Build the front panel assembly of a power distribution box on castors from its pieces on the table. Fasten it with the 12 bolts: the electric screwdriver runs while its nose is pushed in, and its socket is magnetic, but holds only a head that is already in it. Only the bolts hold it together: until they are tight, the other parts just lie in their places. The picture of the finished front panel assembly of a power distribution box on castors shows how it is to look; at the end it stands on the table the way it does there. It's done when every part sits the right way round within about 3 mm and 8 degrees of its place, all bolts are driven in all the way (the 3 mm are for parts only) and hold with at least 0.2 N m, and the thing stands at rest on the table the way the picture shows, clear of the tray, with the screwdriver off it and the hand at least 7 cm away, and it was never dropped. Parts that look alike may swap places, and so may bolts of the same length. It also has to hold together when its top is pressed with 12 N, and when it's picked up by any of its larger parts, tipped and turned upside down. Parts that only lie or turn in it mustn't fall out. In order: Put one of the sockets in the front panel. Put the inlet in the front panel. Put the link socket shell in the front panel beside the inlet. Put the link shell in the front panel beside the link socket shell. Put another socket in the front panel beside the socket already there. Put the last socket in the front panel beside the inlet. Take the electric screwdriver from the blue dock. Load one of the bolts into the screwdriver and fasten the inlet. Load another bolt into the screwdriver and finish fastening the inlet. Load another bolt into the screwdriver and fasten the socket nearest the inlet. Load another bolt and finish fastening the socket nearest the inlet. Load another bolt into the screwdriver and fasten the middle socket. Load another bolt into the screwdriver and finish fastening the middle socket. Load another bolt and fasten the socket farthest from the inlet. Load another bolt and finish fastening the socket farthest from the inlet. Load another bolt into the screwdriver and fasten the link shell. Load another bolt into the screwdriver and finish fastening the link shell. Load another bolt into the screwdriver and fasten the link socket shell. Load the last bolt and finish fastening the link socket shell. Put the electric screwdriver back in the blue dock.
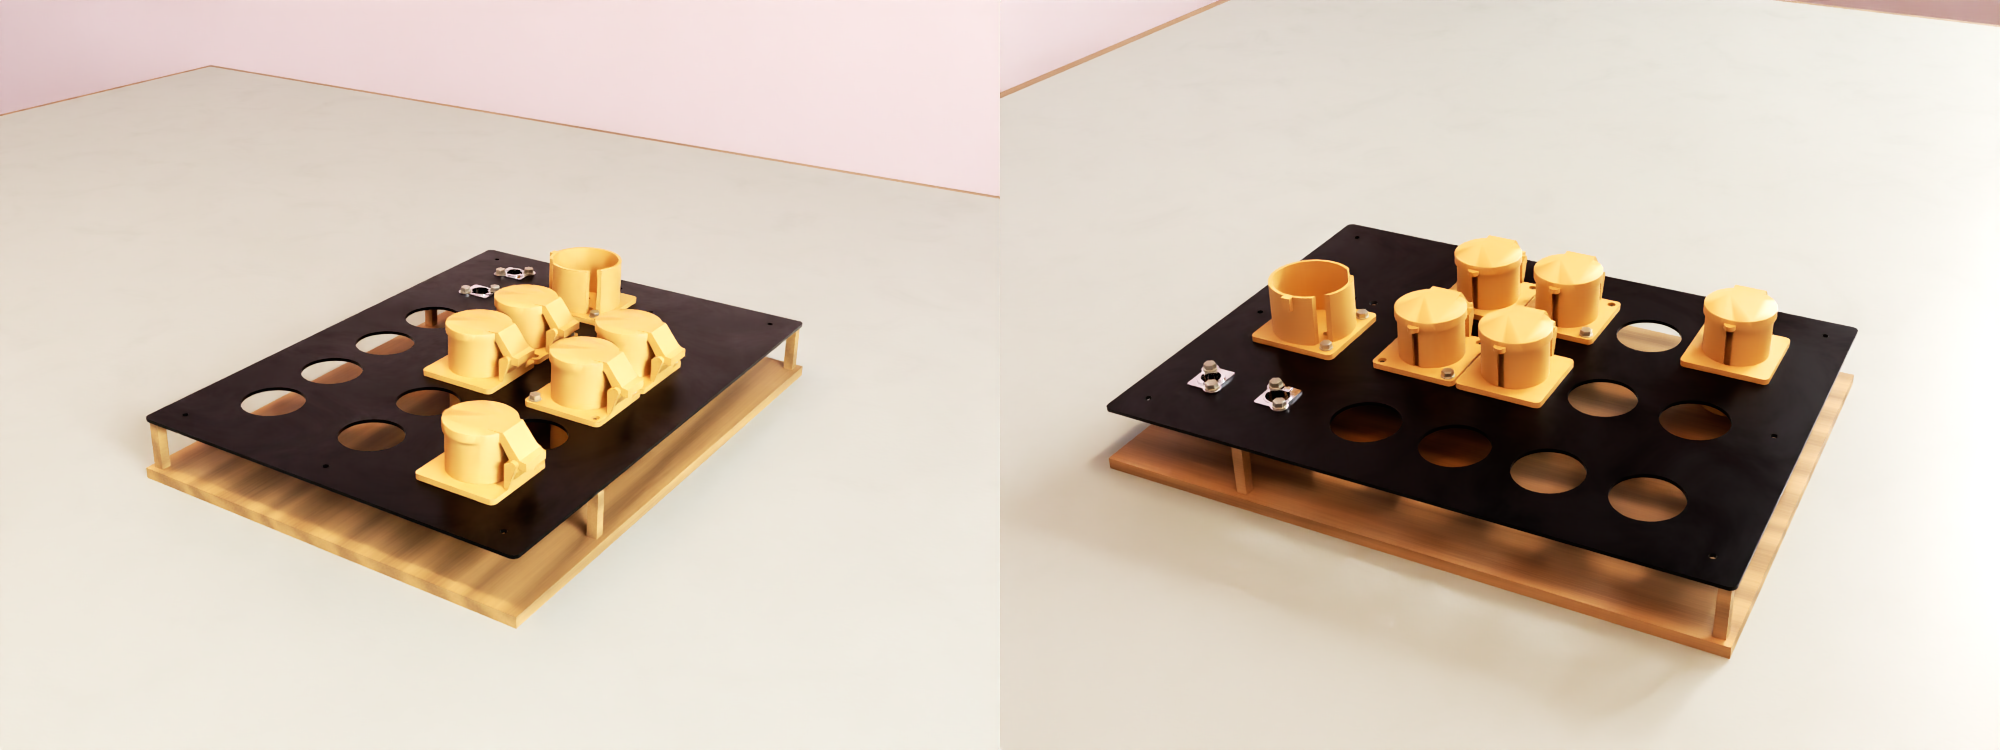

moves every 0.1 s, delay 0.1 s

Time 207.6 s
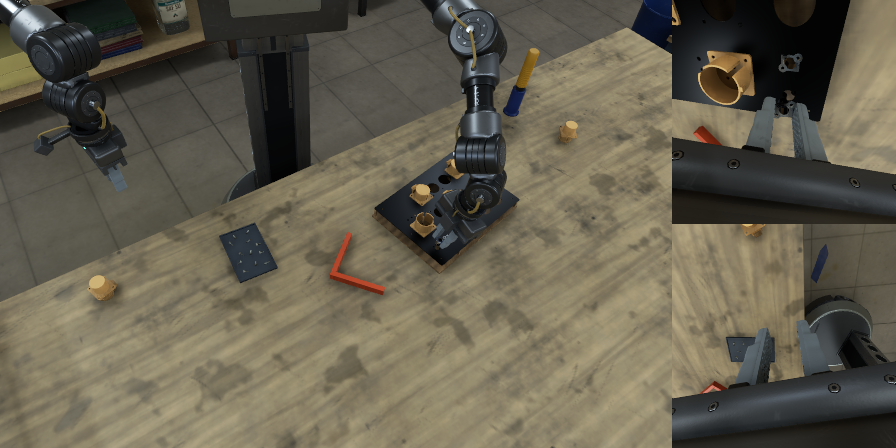C553 R394697421501600500435501576028e351610461 L569746423476597505550516415020e576648477

L500500500
hold
hold
L499500500
hold
hold
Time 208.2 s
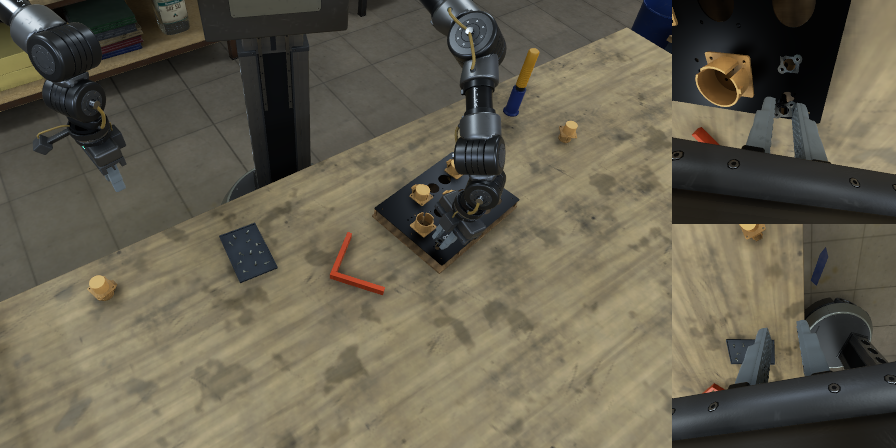C553 R394697421500600499435500576028e351610461 L569746423477597505550516415020e576648477

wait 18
L500501500
L501503500500501500500
L501504500500502500500
L500504499499502500500
L500504500e498507500
L500504501
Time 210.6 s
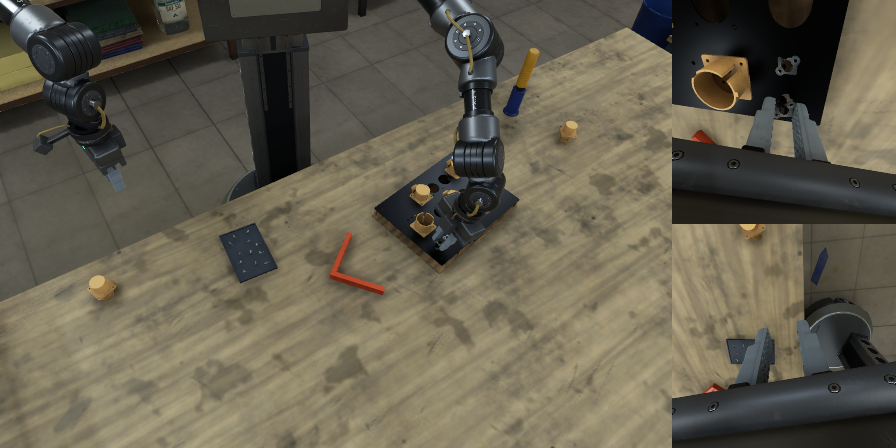C553 R394697421500600500435500576028e351610461 L569748423477597505549516414020e575649476

L500504501
L500503500
L500502500
L501502500
hold
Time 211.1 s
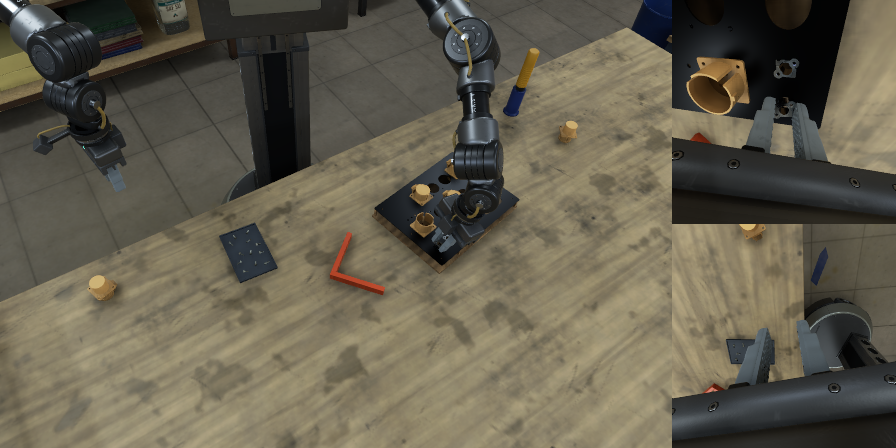C553 R394697421500600500435500576028e351609461 L569749423477597504549516414020e574652476

L502502500
L502502499500500498500
L503502499500500497500
L502501500500500495500
L502501500499500493500
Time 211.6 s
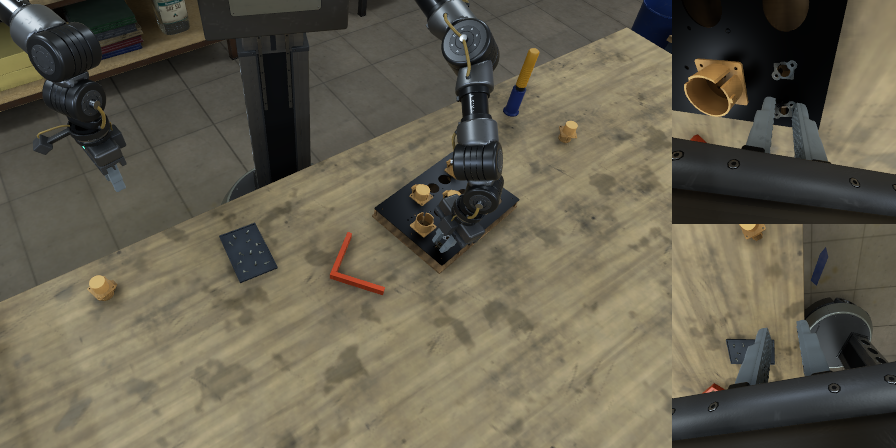C553 R394697422500600499435500576028e351609461 L569750423478597505549515414020e573652476

L501501500498500492500
L501501500498500492500
L501501500499500491500
L501501500499500491500
L500501500499500491500
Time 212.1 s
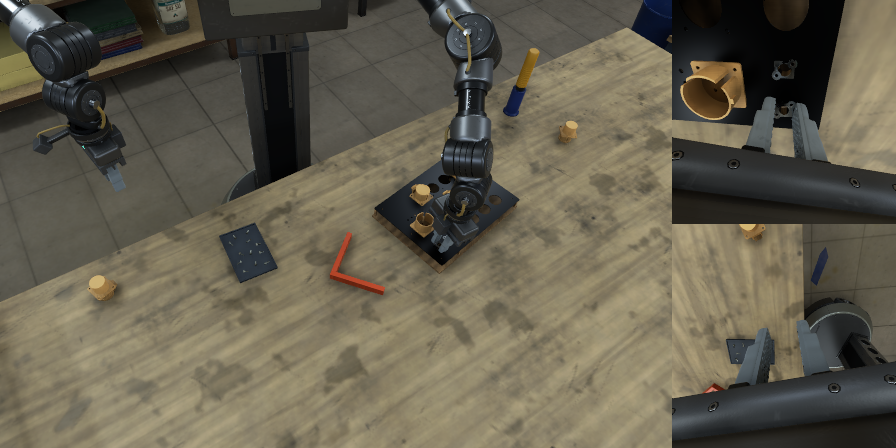C553 R394697422500600499435500576028e351609461 L569750423490600502550507414020e574650476

L500501500498500493500
L500502500499500496500
L499502500
L500501500500500499500
hold
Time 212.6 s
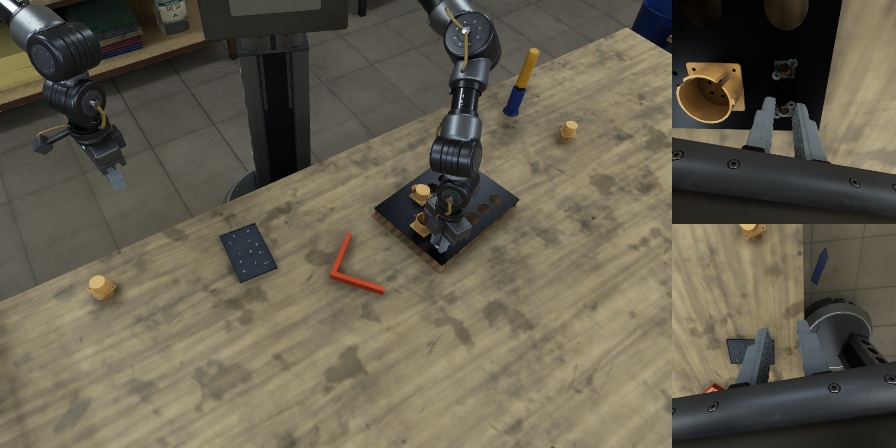C553 R394697421500600499435500576028e351609461 L569750423500600501550500414020e573649475

L500500500
hold
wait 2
L500501500
L500503500
L500504500
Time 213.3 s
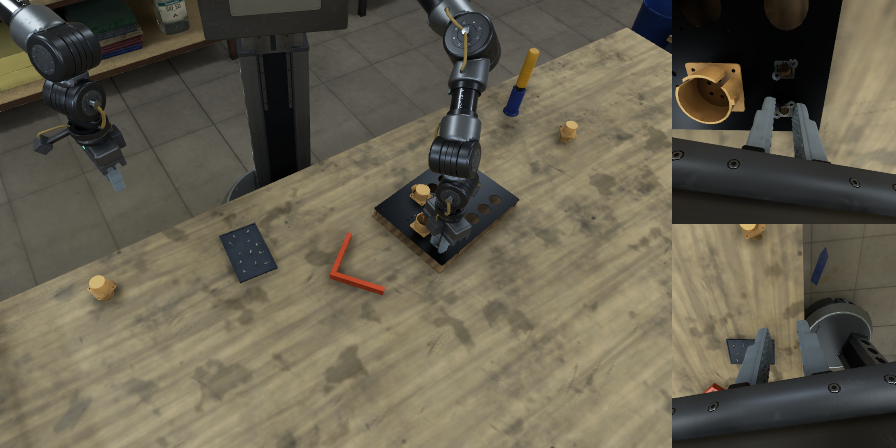C553 R394697421500600499435500576028e351609461 L569751423501600500550500414020e573649475

L500504500
hold
hold
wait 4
L501502500500500500514
L501502500500500500507
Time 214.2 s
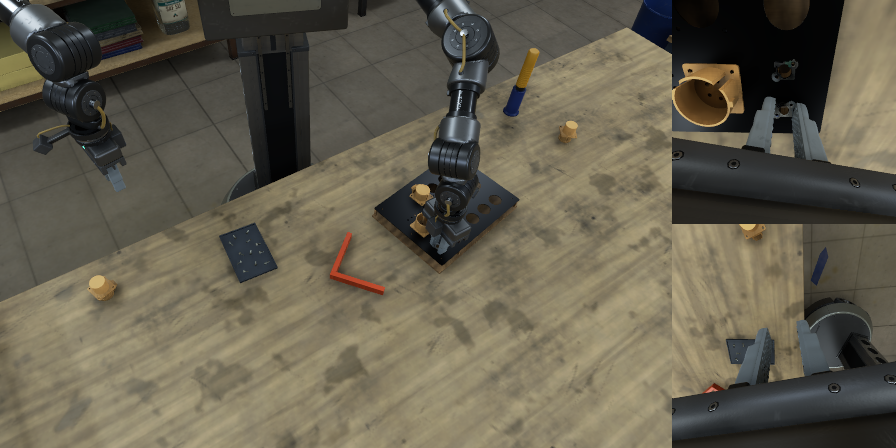C553 R394697422500600499435500576028e351609461 L569752423501600500550500414020e573650475

hold
L500502501
hold
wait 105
R499501499500499500525 L500500500
R498505496500498500500 L500496501
